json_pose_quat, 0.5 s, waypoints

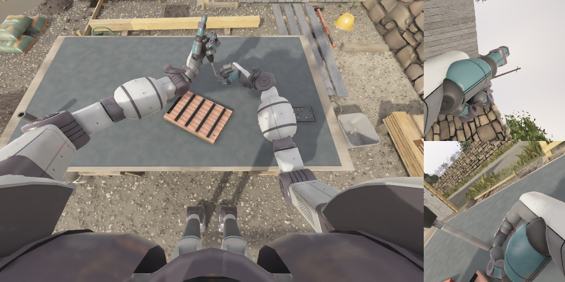R 723 -22 129, -6 94 -32, 100 4 -7, 0, tips 24 49 133, 28 65 135, 9 55 82. L 688 -40 343, -18 -86 48, -98 10 -18, 0, tips 88 -116 98, 31 -50 87, 7 -44 75. Base. Head 0 68. Camera 130 0 725, 38 0 -93, 0 -100 0
{"right": {"position": [0.723, -0.022, 0.129], "rotation": [0.439, -0.578, -0.572, -0.381], "gripper": 0.000, "thumb": [0.024, 0.049, 0.133], "index": [0.028, 0.065, 0.135], "middle": [0.009, 0.055, 0.082]}, "left": {"position": [0.688, -0.040, 0.343], "rotation": [0.608, 0.279, -0.426, 0.609], "gripper": 0.000, "thumb": [0.088, -0.116, 0.098], "index": [0.031, -0.050, 0.087], "middle": [0.007, -0.044, 0.075]}, "base": [0.000, 0.000, 0.000], "head": [0.002, 1.185]}

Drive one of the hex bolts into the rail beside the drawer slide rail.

{"right": {"position": [0.723, -0.023, 0.129], "thumb": [0.025, 0.052, 0.132], "index": [0.028, 0.063, 0.134], "middle": [0.009, 0.056, 0.080]}, "left": {"position": [0.687, -0.037, 0.354], "rotation": [0.604, 0.283, -0.427, 0.610], "thumb": [0.083, -0.118, 0.098], "index": [0.031, -0.051, 0.084], "middle": [0.007, -0.046, 0.071]}}
